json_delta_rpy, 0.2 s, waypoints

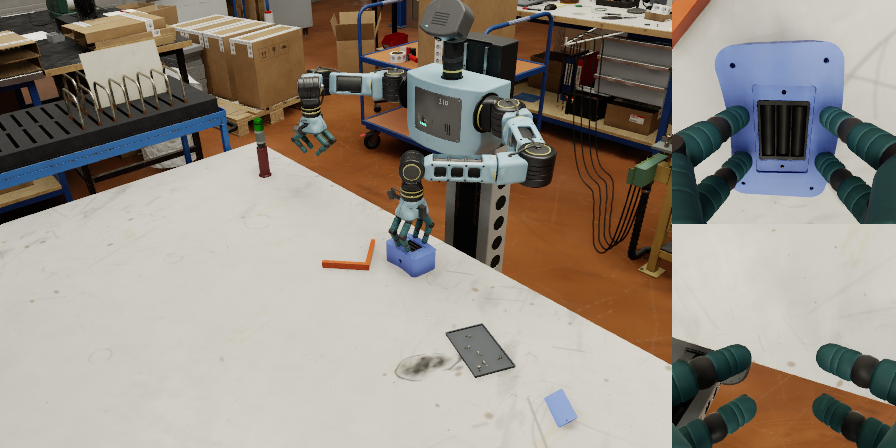R 433 -235 166, 0 0 -100, 34 -94 0, 35, tips 19 -26 110, 19 26 110, -19 26 110, -19 -25 110. L 473 251 74, 0 0 -100, -100 3 0, 46, tips 19 31 131, 19 -31 131, -19 -31 131, -19 31 131. Base. Camera 1422 1207 929, -51 -70 -51, -78 62 -6

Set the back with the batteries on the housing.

{"right": {"position": {"x": 0.2, "y": 0.2, "z": 0.0}, "thumb": {"thumb_x": 0.0, "thumb_y": -0.4, "thumb_z": 0.5}, "index": {"index_x": 0.0, "index_y": 0.4, "index_z": 0.1}, "middle": {"middle_x": 0.0, "middle_y": 0.0, "middle_z": -0.7}, "ring": {"ring_x": 0.0, "ring_y": -0.3, "ring_z": 0.1}}, "left": {"position": {"x": -0.8, "y": -1.3, "z": -1.6}, "rotation": {"roll": 0.0, "pitch": 0.1, "yaw": -0.5}, "thumb": {"thumb_x": 0.0, "thumb_y": 0.1, "thumb_z": 0.1}, "index": {"index_x": 0.0, "index_y": 0.0, "index_z": 0.2}, "middle": {"middle_x": 0.0, "middle_y": 0.4, "middle_z": 0.3}, "ring": {"ring_x": 0.0, "ring_y": 0.5, "ring_z": 0.2}}, "base": {"forward": 0.1, "left": -0.2, "turn_left": 0.0}}
